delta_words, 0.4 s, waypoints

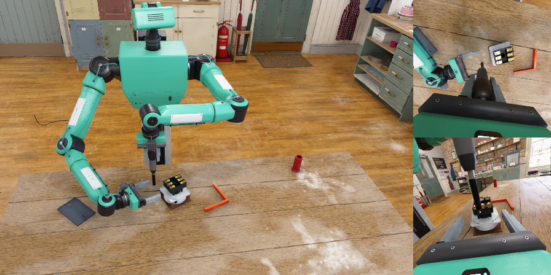R -184 1049 1051, 81 11 57, 58 0 -82, 90. L -178 876 1059, 0 100 1, 99 0 17, 34. Base. Camera 1166, 3 58 81, 100 -5 0

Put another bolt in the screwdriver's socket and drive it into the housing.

R right 45 down 27 away 33 tipnear 5 ccw 1 tipleft 7 L right 39 up 2 away 45 tipaway 0 close 9 B500500500
